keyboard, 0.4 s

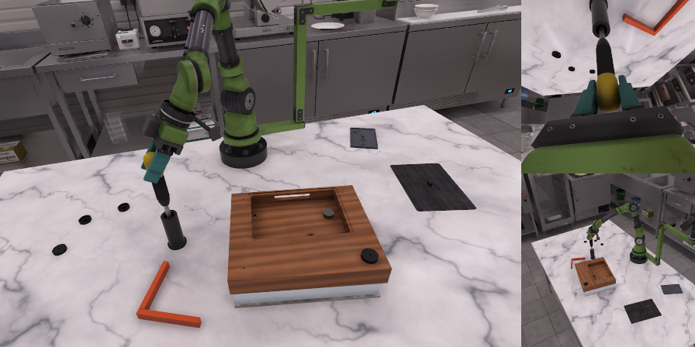R -254 362 535, -53 82 -23, 40 0 -92, 38. Camera 592, -3 58 81, 100 5 0

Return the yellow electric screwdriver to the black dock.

> f36 s1 x38
